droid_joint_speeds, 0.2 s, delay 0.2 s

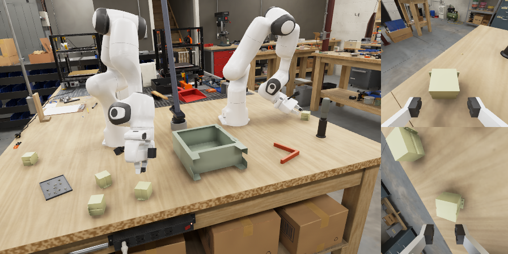R joints 43 23 -38 141 -43 1 -189, 575 -291 97, 37 -19 -91, -80 44 -41, 31. L joints -44 29 -42 159 133 78 13, 158 741 50, 70 57 -44, 63 -77 0, 68. Camera 1412 -333 582, -89 26 -37, 30 95 -5

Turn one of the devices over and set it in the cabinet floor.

[-0.09, 0.23, 0.06, -0.10, 0.01, -0.13, 0.04, 0.10, 0.00, 0.00, 0.00, 0.00, 0.00, 0.00, 0.00, 0.15]
